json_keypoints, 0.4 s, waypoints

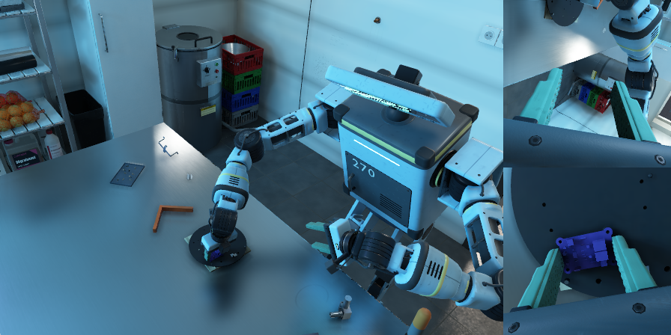R 584 -249 31, 0 -26 -97, -100 5 -1, 52. L 469 62 308, 0 -86 -50, 1 -50 86, 51. Base. Camera 1127 525 1113, -53 -60 -60, -77 63 5
{"right": {"points": [584.3, -217.9, 146.8, 619.7, -250.5, 31.2, 548.2, -246.6, 30.4]}, "left": {"points": [469.6, 165.3, 368.3, 469.6, 43.7, 338.5, 469.1, 79.4, 277.2]}, "base": [0.0, 0.0, 0.000]}

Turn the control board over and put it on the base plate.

{"right": {"points": [584.3, -217.9, 148.8, 627.2, -250.9, 33.3, 540.7, -246.2, 32.3]}, "left": {"points": [469.5, 165.5, 368.5, 469.6, 43.9, 338.7, 469.0, 79.7, 277.4]}}
